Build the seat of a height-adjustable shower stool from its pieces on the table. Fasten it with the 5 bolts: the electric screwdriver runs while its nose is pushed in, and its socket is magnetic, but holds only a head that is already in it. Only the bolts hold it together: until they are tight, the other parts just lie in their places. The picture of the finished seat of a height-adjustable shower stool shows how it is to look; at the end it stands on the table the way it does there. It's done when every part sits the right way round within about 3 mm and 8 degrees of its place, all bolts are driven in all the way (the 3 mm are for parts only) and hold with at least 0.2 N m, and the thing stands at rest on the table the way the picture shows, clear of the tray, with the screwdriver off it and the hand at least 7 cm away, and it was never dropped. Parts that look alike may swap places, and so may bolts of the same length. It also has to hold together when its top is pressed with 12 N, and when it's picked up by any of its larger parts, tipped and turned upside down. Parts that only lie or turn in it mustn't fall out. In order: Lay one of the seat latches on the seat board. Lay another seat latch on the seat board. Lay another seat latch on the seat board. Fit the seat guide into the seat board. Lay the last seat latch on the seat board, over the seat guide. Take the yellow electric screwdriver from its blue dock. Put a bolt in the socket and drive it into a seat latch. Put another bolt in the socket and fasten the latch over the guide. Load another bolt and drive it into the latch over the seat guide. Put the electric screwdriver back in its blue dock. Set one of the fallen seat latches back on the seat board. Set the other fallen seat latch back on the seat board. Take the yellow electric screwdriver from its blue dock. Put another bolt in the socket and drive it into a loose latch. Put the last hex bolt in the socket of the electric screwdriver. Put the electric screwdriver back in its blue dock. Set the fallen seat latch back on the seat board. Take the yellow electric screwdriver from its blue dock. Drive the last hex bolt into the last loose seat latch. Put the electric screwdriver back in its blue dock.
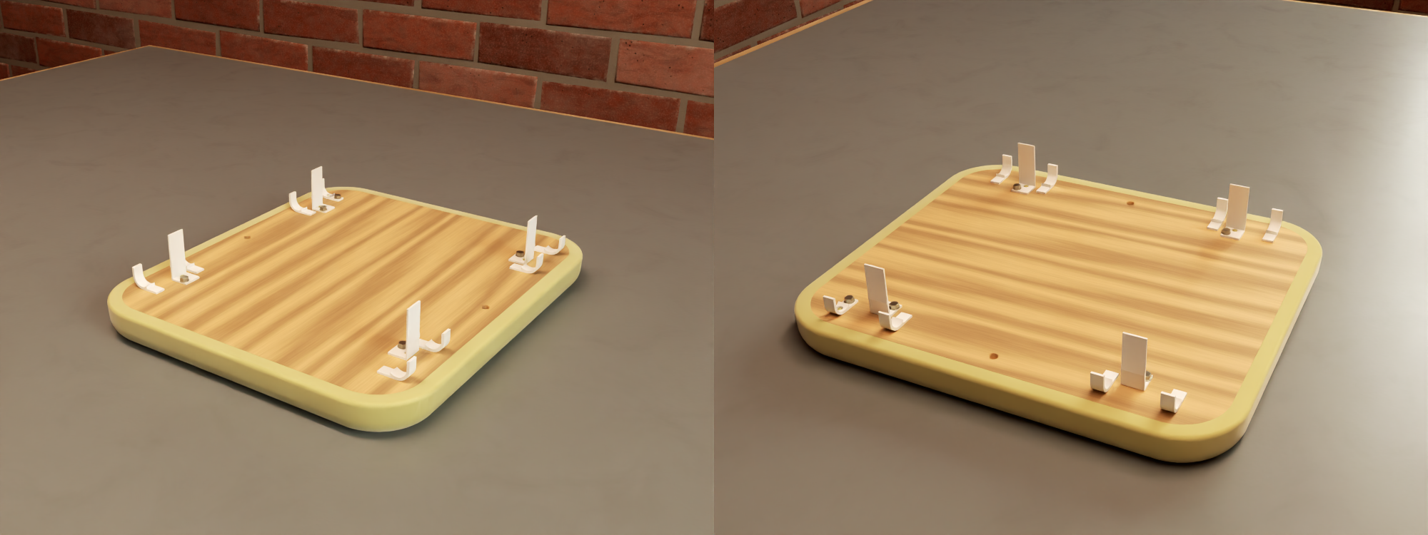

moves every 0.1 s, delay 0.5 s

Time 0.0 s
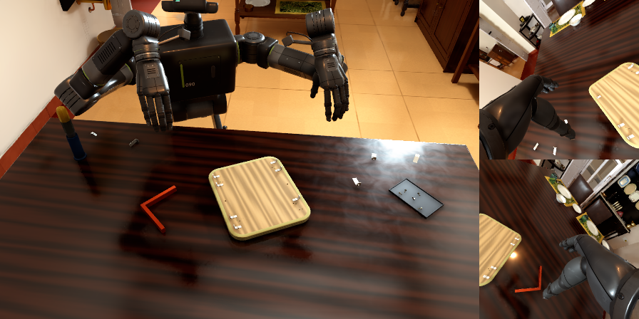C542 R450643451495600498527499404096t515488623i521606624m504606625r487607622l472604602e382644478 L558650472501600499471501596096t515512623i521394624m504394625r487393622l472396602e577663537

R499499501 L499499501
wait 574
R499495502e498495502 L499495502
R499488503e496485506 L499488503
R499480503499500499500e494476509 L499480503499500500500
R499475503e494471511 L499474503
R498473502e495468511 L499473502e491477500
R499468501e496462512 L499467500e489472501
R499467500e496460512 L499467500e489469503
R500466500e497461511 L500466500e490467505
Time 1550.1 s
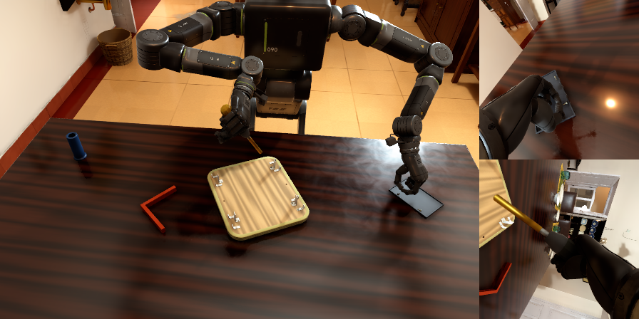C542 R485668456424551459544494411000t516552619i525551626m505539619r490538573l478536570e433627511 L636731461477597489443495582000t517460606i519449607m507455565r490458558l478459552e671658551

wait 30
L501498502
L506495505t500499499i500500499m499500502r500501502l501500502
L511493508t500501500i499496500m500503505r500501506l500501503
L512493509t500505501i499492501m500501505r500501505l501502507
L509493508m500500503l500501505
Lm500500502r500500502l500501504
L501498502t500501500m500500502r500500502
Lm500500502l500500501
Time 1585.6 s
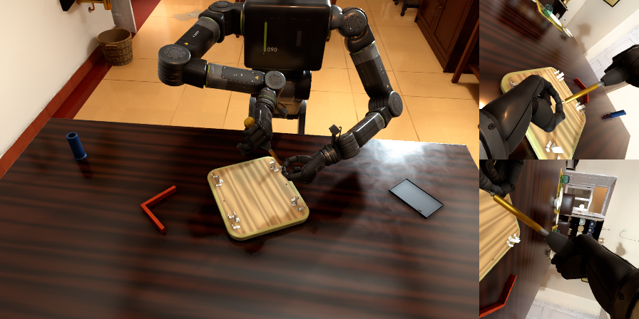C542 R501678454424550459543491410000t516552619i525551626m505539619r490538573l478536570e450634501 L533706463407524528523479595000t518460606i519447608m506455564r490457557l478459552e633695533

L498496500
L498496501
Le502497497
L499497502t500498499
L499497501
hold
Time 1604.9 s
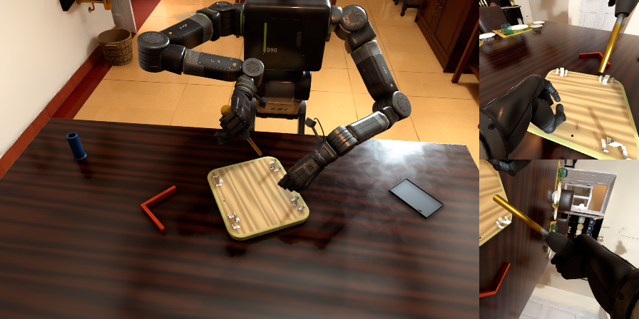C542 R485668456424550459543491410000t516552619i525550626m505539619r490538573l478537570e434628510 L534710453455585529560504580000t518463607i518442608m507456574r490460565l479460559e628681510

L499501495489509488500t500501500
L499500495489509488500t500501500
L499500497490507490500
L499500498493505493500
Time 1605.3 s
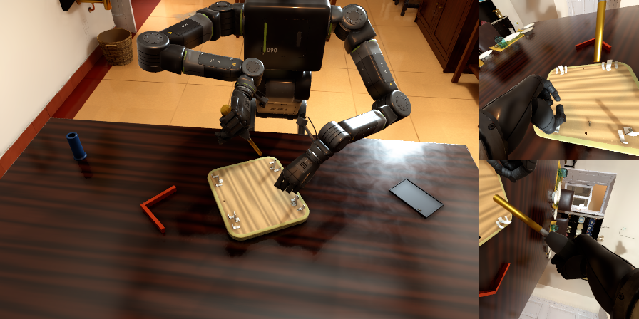C542 R485668456424550459543491410000t516552619i525550626m505539619r490538573l478537570e434628510 L534711450475595518571505571001t517464606i519441608m507456574r490460566l478461560e625677504

L500500499496503496500
hold
L500499501
hold
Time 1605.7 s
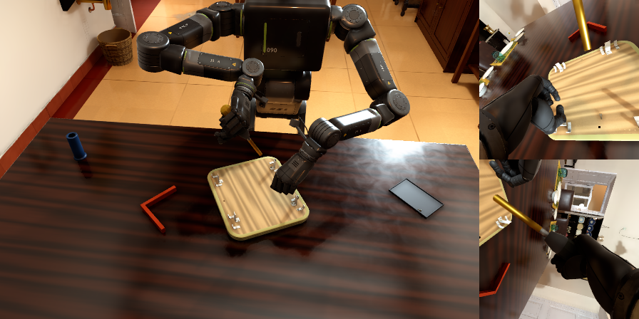C542 R485668456424550459543491410000t516552619i525550626m505539619r490538573l478537570e434628510 L534712447494600504580502560002t517465606i518441608m507456574r490460566l478461560e621674500

hold
hold
hold
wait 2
R501498501500500499500
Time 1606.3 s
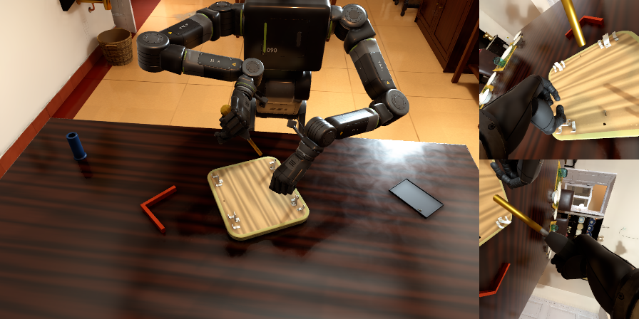C542 R485668456424550459543491410000t516552619i525550626m505539619r490538573l478537570e434628510 L534712446499600499582501557002t517466606i518441608m507456574r490460566l478461560e620673499

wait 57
R495499502 L501499503500498501500
R485499502 L501501506501493502500
R475499504 L502503509501488502500
R468498506 L504503510501485503500
R465498507e472497529 L505504511501484504500
R467499505 L505504512501483504500e506509512
R474498503 L504505512502482504500
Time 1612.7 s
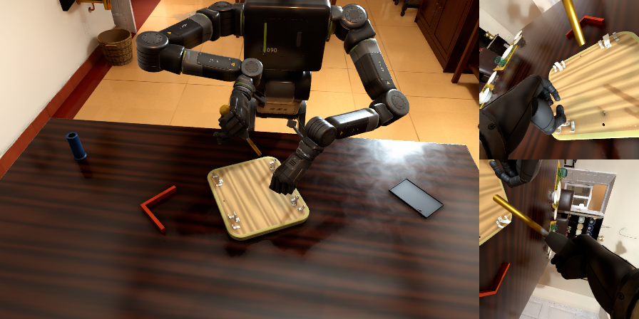C542 R483669456424550458543491410000t516552619i525550626m505539619r490538573l478537570e433628511 L534712446499600500581501559002t517466606i518441608m507456574r490460566l478461560e620673499

R482498502 L505505511502483504500
R490499502 L505507512502483503500
R496498501 L505504512501483503500
R500497501 L504504513501483504500
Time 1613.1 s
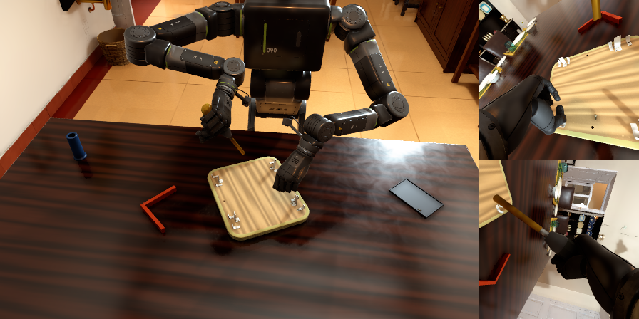C542 R470669458424550458543491410000t516552619i525550626m505539619r490538573l478537570e423628521 L535714451494600501566504575002t517466606i518441608m507456574r490460566l478461560e623677503

L504504513502483504500
L504504513502482504500
L505505513502482503500
L505505513501483503500t500499500
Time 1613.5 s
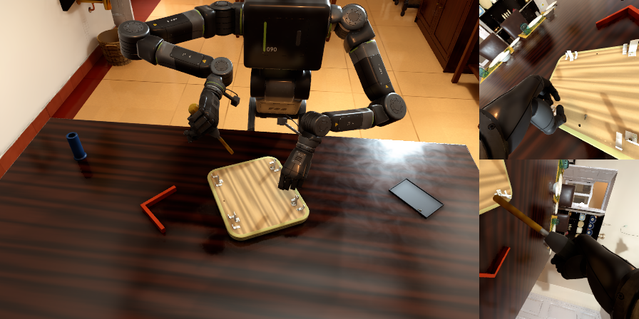C542 R462669458424550458543491410000t516552619i525550626m505539619r490538573l478537570e417627529 L536717455488599501544505590002t517466606i518441608m507456574r490460566l478461560e624682509

L504505512501483504500
L504505512501483504500
L504504513502484503500e493510511
L503503511501486503500
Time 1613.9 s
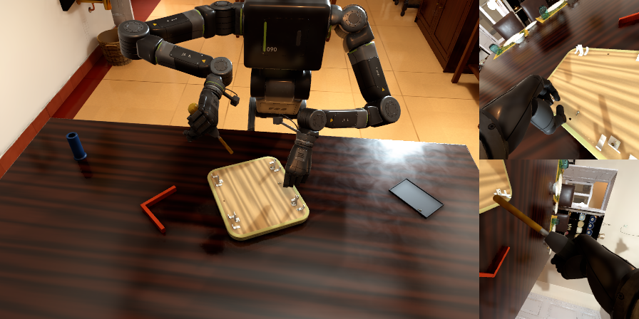C542 R462669458424550458543491410000t516552619i525550626m505539619r490538573l478537570e416627529 L538719461482598499520504598002t517466606i518441608m507456574r490460566l478461560e623688515

L502502508501490502500
L502501505501494501500
hold
hold
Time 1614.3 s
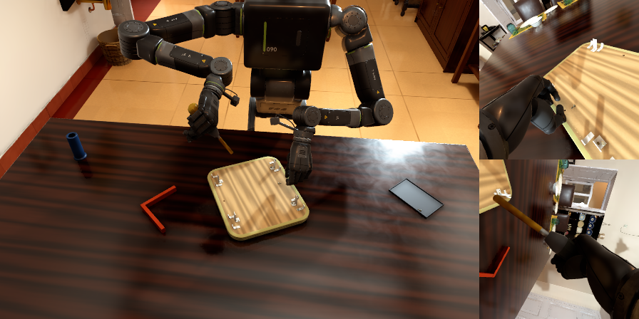C542 R462669458424550458543491410000t516552619i525550626m505539619r490538573l478537570e416627529 L539721466477597496494503600001t517465606i518441608m507456574r490460566l478461560e620694521

hold
hold
hold
hold
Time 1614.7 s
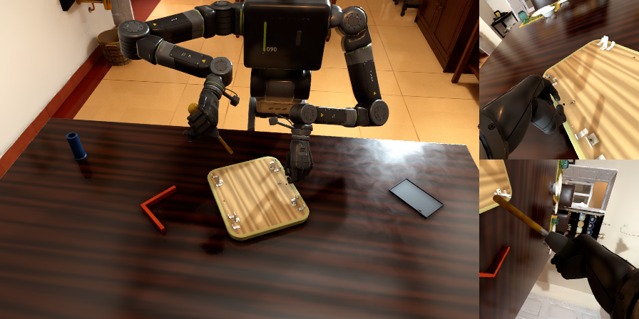C542 R462669458424550458543491410000t516552619i525550626m505539619r490538573l478537570e416627529 L540722469475597495481501598001t517465606i518441608m507456574r490460566l478461560e618697524

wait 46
L497500500500499500500
L489502499500496500500
L484505498500494500500
L487508498499495500500
L493510498499497500500
L498510500
L500508500
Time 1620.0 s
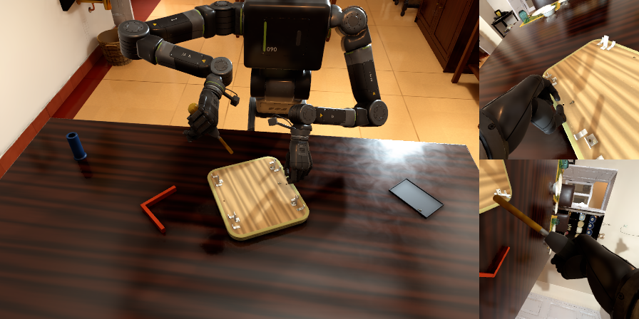C542 R462668458424550458543491410000t516552619i525550626m505539619r490538573l478537570e416627529 L539723468476597494480501598001t517465606i518441608m507456574r490460566l478461560e618697524

hold
L500501501
hold
L501499501
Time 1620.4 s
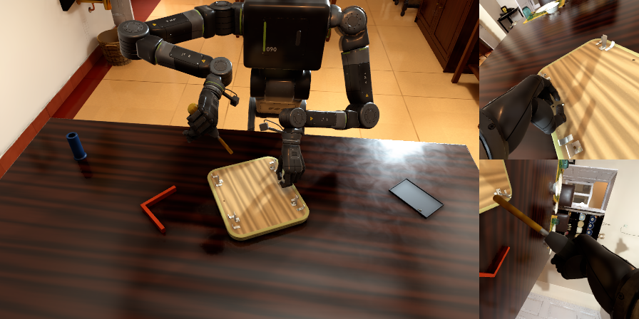C542 R462669458424550458543491410000t516552619i525550626m505539619r490538573l478537570e416627529 L534727467476597493474501597001t517465606i518441608m507456574r490460566l478461560e610699524

hold
hold
hold
L501500501
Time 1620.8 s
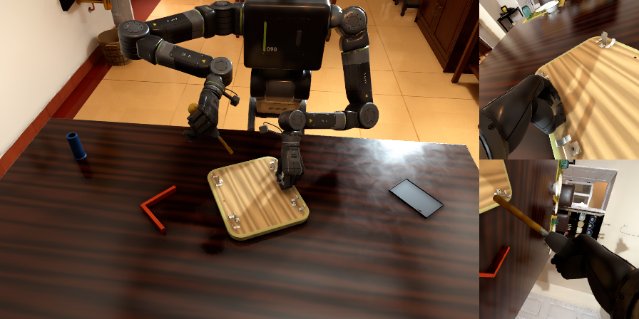C542 R462669458424550458543491410000t516552619i525550626m505539619r490538573l478537570e416627529 L533728467476597492474501597001t517465606i518441608m507456574r490460566l478461560e610700525

L501501501
hold
hold
Li500501500
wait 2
Lt500501501
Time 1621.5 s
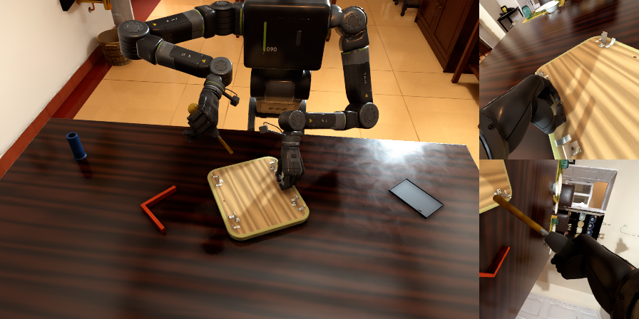C542 R462669458424550458543491410000t516552619i525550626m505539619r490538573l478537570e416627529 L533729467476597492474501597001t517465606i518441608m507456574r490460566l478461560e610700525

Li499500500
Le490510515
Li500501500
Lt500496500i501505500
L501498500
Li501505500
Lt500498500i500504500
L501501500t500500499i500502499l501500499
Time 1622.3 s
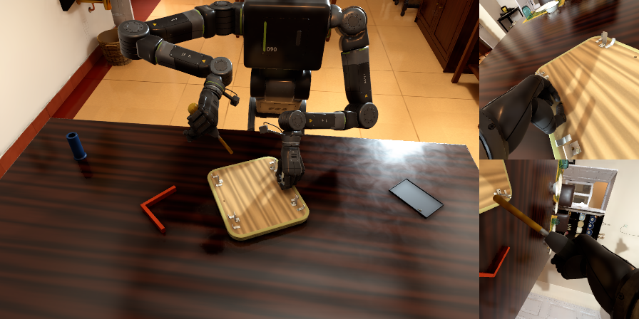C542 R462669458424550458543491410000t516552619i525550626m505539619r490538573l478537570e416627529 L533729467476597492474501597001t518465606i518441608m507456574r490460566l478461560e609701528

Lt500497498i500503498m500500498r500500497l501500497
Lm500500497
L501500501m500500497r500500497l500500497
Lt500498499m500500497r500500497l500500497
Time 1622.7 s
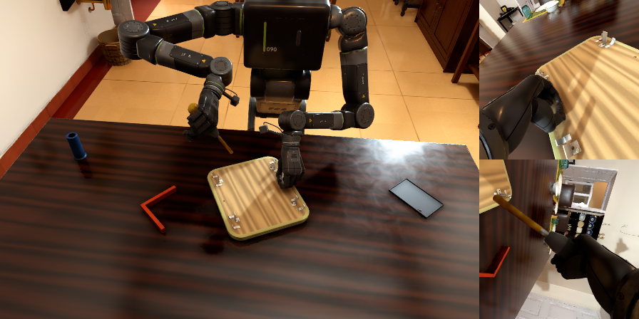C542 R462669458424550458543491410000t516552619i525550626m505539619r490538573l478537570e416627529 L534729467476597493474501597000t518461606i519446608m507456574r490460566l478461560e608702529

Lm500500497r500500497
L501498501t500497499m500500497l500499498
L501495501m500500497r500499498
L501491501m500500497r500499498l500499499
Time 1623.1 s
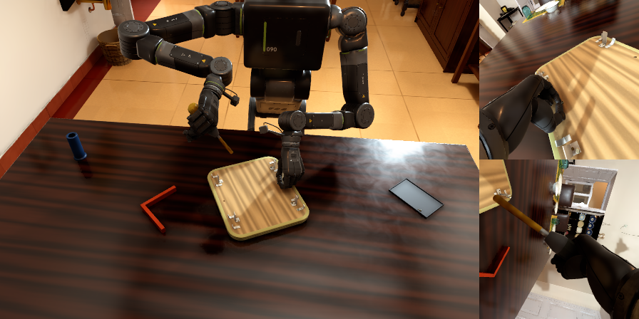C542 R462668458424550458543491410000t516552619i525550626m505539619r490538573l478537570e416627529 L533729467476597492474501597000t518461606i519448608m507456572r490460564l479461558e608702529

L501489500i501504498l500499499
L501491500m500499498r500499498l500499499
Ll500499499
Lr500499499
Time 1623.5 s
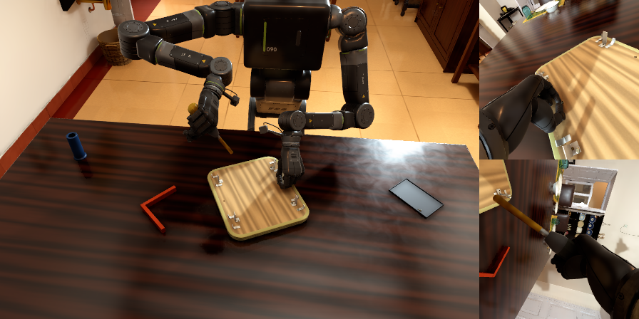C542 R462669458424550458543491410000t516552619i525550626m505539619r490538573l478537570e416627529 L534729467476597492474501597000t518461606i519448608m507456568r490460561l479461554e608702529

L501499501
hold
hold
hold
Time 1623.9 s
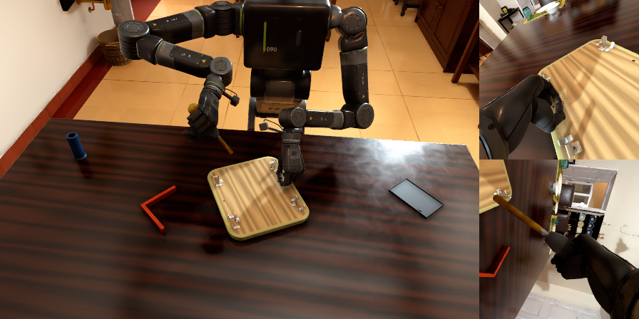C542 R462669458424550458543491410000t516552619i525550626m505539619r490538573l478537570e416627529 L534725467476597492474501597000t518461606i519448608m507456565r490459558l478459553e607702528

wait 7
Li500503498
hold
hold
hold
hold
hold
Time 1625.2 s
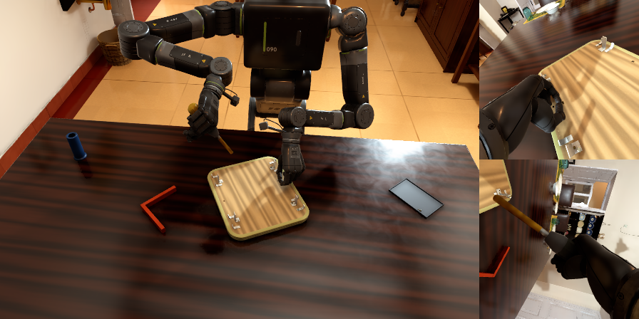C542 R462669458424550458543491410000t516552619i525550626m505539619r490538573l478537570e416627529 L533725467476597492474501597000t518461606i519448608m507455564r490458558l478459552e607702528

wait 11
Lt501497498
hold
hold
hold
L501498500500500502500
L501496499501501506500
L502494498502503511500
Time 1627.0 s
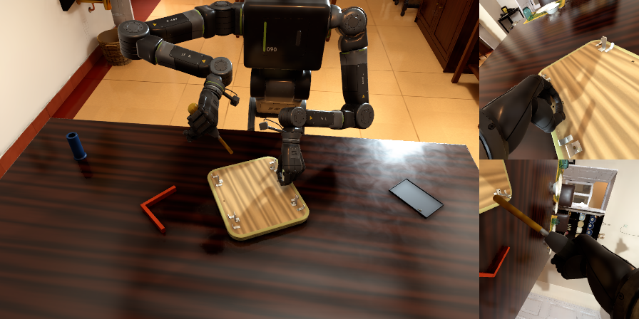C542 R462669458424550458543491410000t516552619i525550626m505539619r490538573l478537570e416627529 L533725467476597492474501597000t518461606i519448608m507455564r490458558l478459552e607702528

L503492498503505515500
L503490498503506517500
L503489498503506518500
L502489498503506519500e522496506
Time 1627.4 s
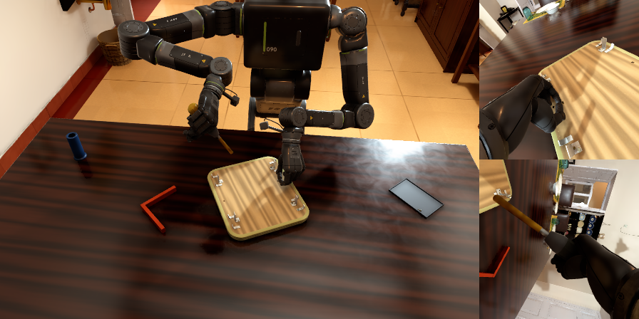C542 R462669458424550458543491410000t516552619i525550626m505539619r490538573l478537570e416627529 L533725467474596493474500597000t518461606i519448608m507455564r490458558l478459552e607702528

L502491498503506518500
R504499501 L502492498503506518500
R516500499 L502491498503506519500
R531502497 L502490498503505519500
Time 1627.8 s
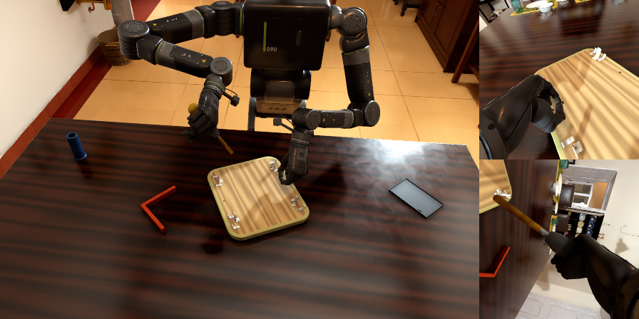C542 R462669458424550458543491410000t516552619i525550626m505539619r490538573l478537570e416627529 L533721466454589499482491598000t518461606i519448608m507455564r490458558l478459552e614702531

R542504496 L502491497503505518500
R548506495e538504461 L502491497503506518500
R551506495 L501490497503506518500
R550506496 L501491498503506519500
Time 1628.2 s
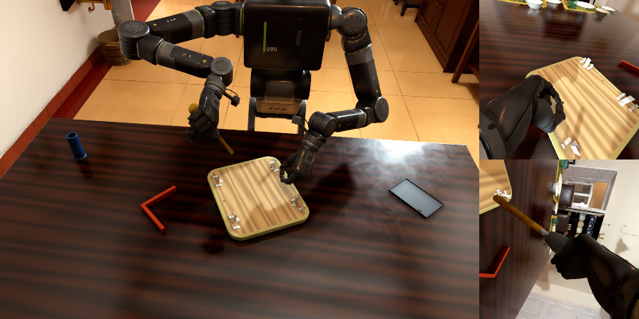C542 R463669458424550459543491410000t516552619i525550626m505539619r490538573l478537570e417627529 L533717465432573508494484598000t518461606i519448608m507455564r490458558l478459552e622700533

R544506497 L500491499503506518500
R536508498e534507480 L500492499503505517500
R524510500 L499493499502504513500
R513512502 L499496499502502509500e498500500
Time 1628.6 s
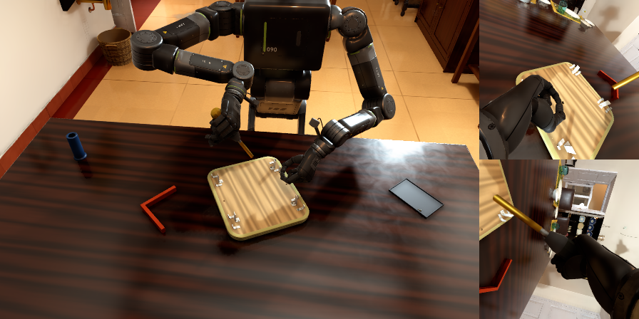C542 R481672456424550459543491410000t516552619i525550626m505539619r490538573l478537570e428629515 L533713464417552518508479598000t518461606i519448608m507455564r490458558l478459552e628698534

R505507502 L499497501501501504500
R501501501 L499498501t500497499
hold
hold
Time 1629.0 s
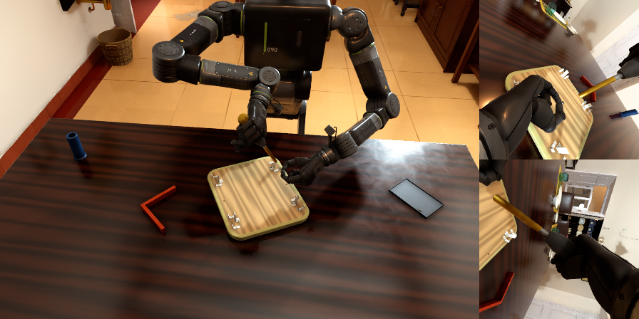C542 R498675454424550459543491410000t516552619i525550626m505539619r490538573l478537570e445633503 L533710463408529526521479596000t518461606i519448608m507455564r490458558l478459552e631697534

hold
hold
hold
hold
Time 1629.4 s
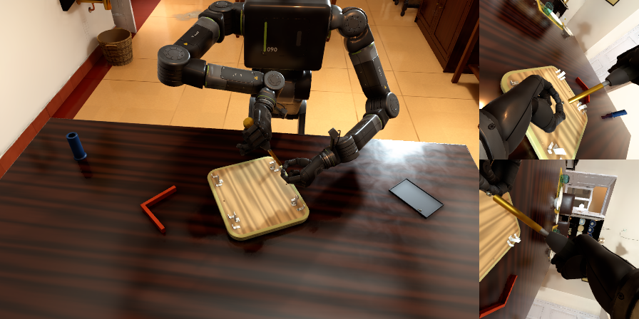C542 R501678454424550458543491410000t516552619i525550626m505539619r490538573l478537570e449635501 L533709463407524528523479595000t518461606i519448608m507455564r490458558l478459552e631696534

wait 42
L500498502
L501494503
L501492504
L500493504
L500496503
hold
hold
hold
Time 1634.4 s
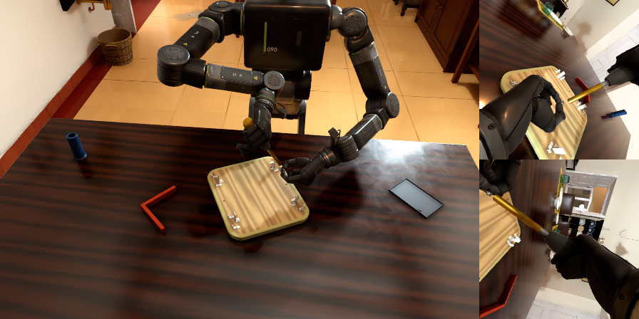C542 R501678454424550458543491410000t516552619i525550626m505539619r490538573l478537570e449635501 L533708463407524528523479595000t518461606i519448608m507455564r490458558l478459552e631696534

hold
L499498501
L498497500
L497496500
L497496500
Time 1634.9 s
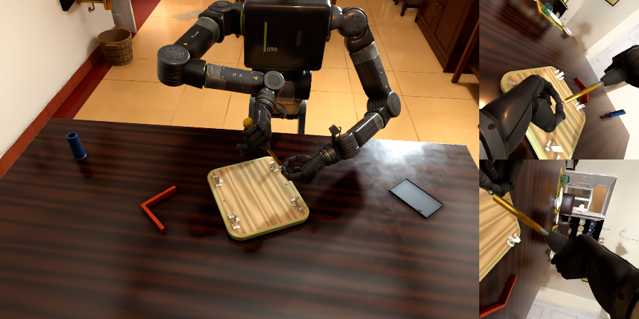C542 R501678454424550458543491410000t516552619i525550626m505539619r490538573l478537570e449635501 L533706464407524528523479595000t518461606i519448608m507455564r490458558l478459552e632696534

L498496501
hold
L499497501
hold
hold
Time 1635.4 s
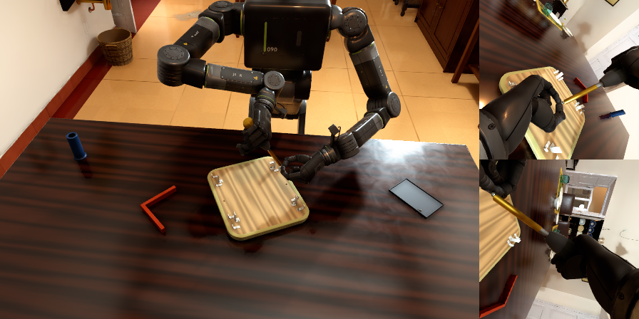C542 R501678454424550458543491410000t516552619i525550626m505539619r490538573l478537570e449635501 L532706464407524528523479595000t518461606i519448608m507455564r490458558l478459552e632696533

hold
hold
hold
Lt500494497i501506496m500500501
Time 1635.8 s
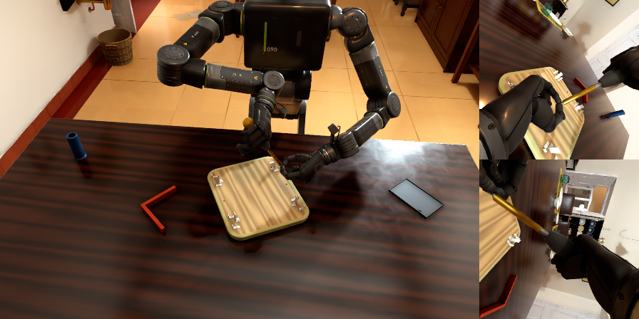C542 R500678454424550458543491410000t516552619i525550626m505539619r490538573l478537570e449635501 L532705464407524528523479595000t517461606i519448608m507455564r490458558l478459552e632696533

L499497501t502487492i503512491r500500501l501501501
L498495501t503480486i504519485r499500500
L497494501t504479485i505520484m500500499r499499499l500500499
L496493502t504478484i505521483
L497493502m500500498r500499498
L497494501l500499499
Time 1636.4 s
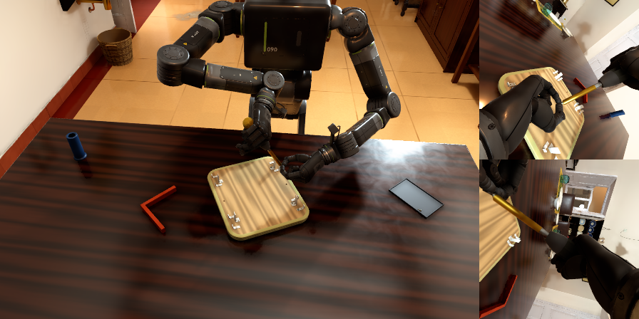C542 R500678454424550458543491410000t516552619i525550626m505539619r490538573l478537570e449635502 L532705464407524528523479595000t517460606i519448608m507455565r490458558l478459552e632696533

L497494501
hold
L498496500
L498496499
